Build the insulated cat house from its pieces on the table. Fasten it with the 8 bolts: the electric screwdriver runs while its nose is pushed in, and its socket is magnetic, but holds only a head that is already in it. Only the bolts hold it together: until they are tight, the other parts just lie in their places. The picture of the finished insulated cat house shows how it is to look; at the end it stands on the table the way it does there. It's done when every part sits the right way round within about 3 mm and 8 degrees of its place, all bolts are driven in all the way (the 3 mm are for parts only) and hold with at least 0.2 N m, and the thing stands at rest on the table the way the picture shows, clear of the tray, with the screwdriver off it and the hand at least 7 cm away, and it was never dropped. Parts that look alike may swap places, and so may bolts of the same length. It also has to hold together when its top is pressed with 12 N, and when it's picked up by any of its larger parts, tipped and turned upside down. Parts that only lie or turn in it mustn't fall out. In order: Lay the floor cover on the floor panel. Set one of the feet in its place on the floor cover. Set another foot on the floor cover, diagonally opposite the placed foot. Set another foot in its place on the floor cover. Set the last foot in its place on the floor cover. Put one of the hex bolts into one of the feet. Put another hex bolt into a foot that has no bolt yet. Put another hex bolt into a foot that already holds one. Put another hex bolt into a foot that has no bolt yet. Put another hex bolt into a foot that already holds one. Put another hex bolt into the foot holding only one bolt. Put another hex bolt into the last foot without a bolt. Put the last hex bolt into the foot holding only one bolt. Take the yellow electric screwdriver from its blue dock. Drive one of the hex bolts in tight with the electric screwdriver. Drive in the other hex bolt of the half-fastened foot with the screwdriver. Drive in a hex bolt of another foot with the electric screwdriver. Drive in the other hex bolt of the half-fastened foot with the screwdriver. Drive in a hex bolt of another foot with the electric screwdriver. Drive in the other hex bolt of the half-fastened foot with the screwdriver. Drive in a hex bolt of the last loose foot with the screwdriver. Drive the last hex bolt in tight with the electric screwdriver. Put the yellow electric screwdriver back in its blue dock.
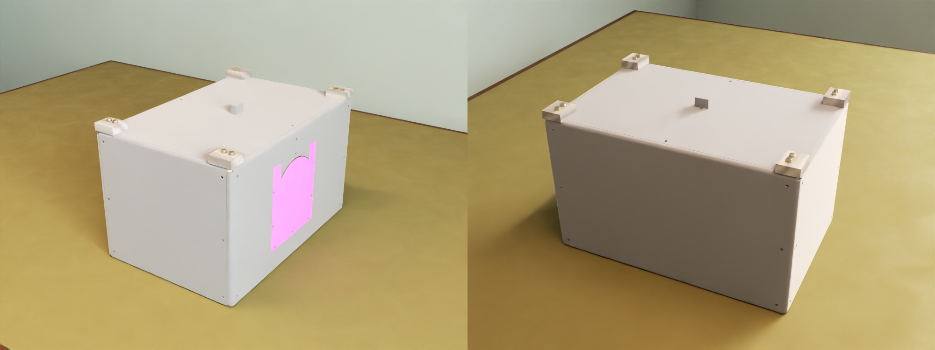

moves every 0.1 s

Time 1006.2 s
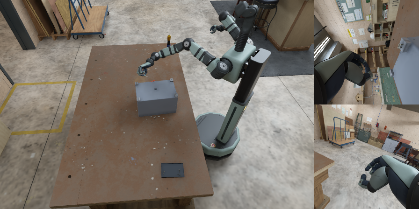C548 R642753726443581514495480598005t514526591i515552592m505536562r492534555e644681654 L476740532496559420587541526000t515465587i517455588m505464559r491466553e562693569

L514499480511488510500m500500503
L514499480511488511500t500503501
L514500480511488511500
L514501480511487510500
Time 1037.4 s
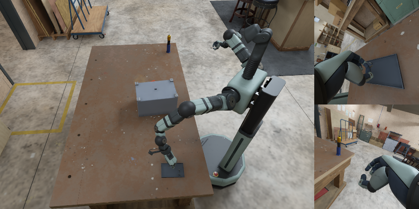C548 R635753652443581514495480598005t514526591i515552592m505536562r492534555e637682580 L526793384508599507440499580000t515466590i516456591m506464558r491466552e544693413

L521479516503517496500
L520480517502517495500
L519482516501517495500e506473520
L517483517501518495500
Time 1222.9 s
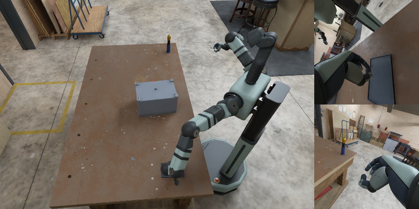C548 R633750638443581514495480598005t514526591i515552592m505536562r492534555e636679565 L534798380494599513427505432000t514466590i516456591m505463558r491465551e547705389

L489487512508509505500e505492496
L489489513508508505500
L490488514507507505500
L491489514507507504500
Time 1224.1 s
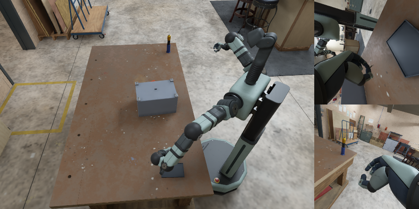C548 R633749638443581514495480598005t514526591i515552592m505536562r492534555e636679565 L520785399485588545409506459000t514466590i516456591m505463558r491465551e550704386

L492492517506505504500
L493491517506505503500
L493491518506504503500
L492490520506504504500
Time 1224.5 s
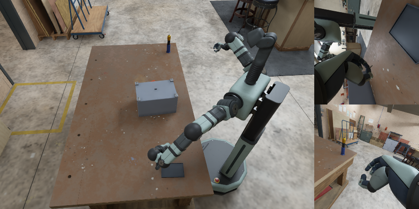C548 R633750638443581514495480598005t514526591i515552592m505536562r492534555e636679565 L516781406485583554406505466000t514466590i516456591m505463558r491465551e550705386

L490490522506504504500
L490490522505504504500
L492491518505504503500
L494493514504503503500
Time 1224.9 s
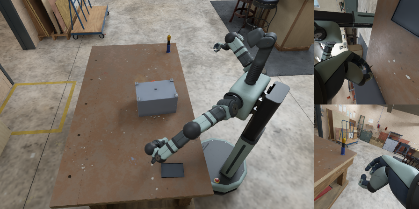C548 R633750638443581514495480598005t514526591i515552592m505536562r492534555e636679565 L512778414484578560404502471000t514466590i516456591m505463558r491465551e548704387

L497495509503502502500
L499496505
hold
hold
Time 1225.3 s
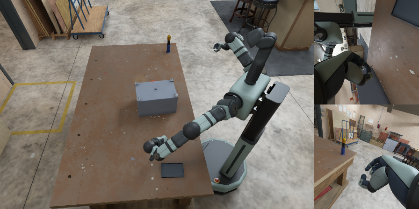C548 R633749638443581514495480598005t514526591i515552592m505536562r492534555e636679565 L510777418484576563404502474000t514466590i516456591m505463558r491465551e548705388

L501499500
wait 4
B501499503
B503496515
B507491532
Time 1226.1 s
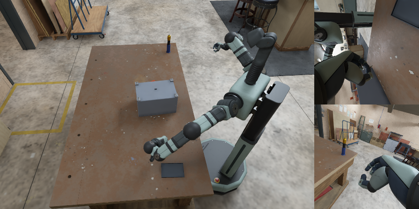C548 R632749638442581513494480598005t514526591i515552592m505536562r492534555e634679566 L510777417484576563404502473000t514466590i516456591m505463558r491465551e549705387

B510487549
B513485559
B514484562
B512485556
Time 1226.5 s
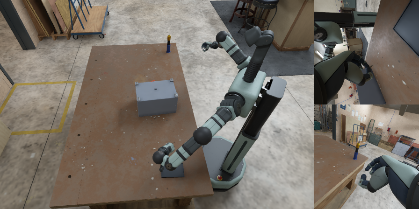C548 R607750640441581505480480596005t514526591i515552592m505536562r492534555e618679569 L518776404475576560409502460000t514466590i516456591m505463558r491465551e562705379

B509488544
B505494525
hold
hold
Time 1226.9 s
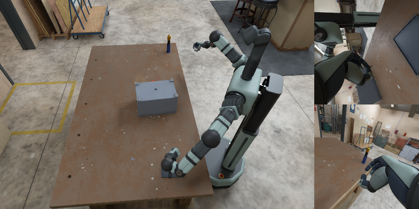C548 R588750639441581498470480593005t514526591i515552592m505536562r492534555e609679570 L526777395468576557414501450000t514466590i516456591m505463558r491465551e570705375

hold
hold
hold
hold
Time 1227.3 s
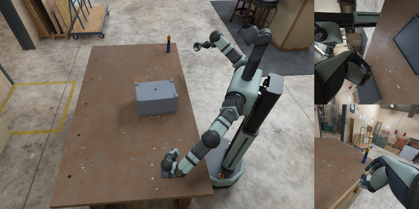C548 R588749639441581498470480593005t514526591i515552592m505536562r492534555e609679570 L525777395468576557413502450000t514466590i516456591m505463558r491465551e570705375

hold
hold
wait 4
L501499501
L499497503501501501500
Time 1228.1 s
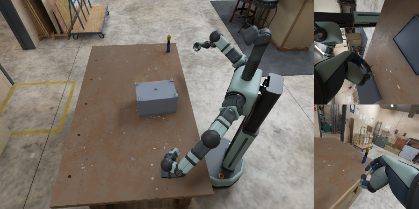C548 R588750639441581498470480593005t514526591i515552592m505536562r492534555e609679570 L525777395468576557413502450000t514466590i516456591m505463558r491465551e570705375

L495496507502501502500
L491495513503502503500
L487493519504503504500
L481490527506504506500
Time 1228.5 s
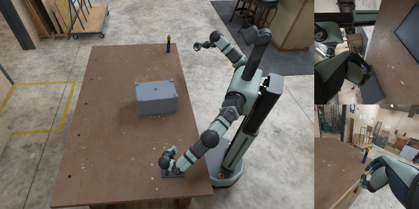C548 R588749639441581498470480593005t514526591i515552592m505536562r492534555e609679570 L521775400467572561412500453000t514466590i516456591m505463558r491465551e568705376

L476488533507504507500
L475486537507504507500
L475484538508504507500
L475483540508503507500
